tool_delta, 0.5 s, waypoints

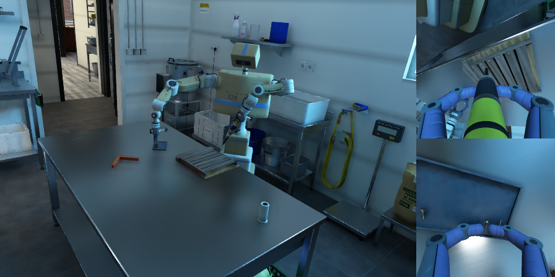R -309 888 2002, 4 99 -12, 27 -13 -95, 6, tips 0 -11 130, 0 11 130. L 206 684 1892, -42 91 6, 24 18 -95, 25, tips 0 22 130, 0 -20 131. Base. Camera 894, 3 37 93, 100 -7 0

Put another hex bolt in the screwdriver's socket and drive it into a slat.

R500500499501500499499t500500500i500500501 L425430543509467534486t500480487i500531477 B500500501
